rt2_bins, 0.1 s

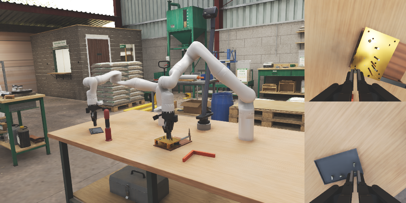R 502 -644 841, -2 2 -100, 72 70 0, 7. L 475 23 852, 0 -1 -100, -97 -23 1, 7. Camera 1568 829 1297, -75 -63 -18, -64 77 -5

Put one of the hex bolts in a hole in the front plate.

0 128 128 127 128 128 128 230 128 128 128 128 128 128 255
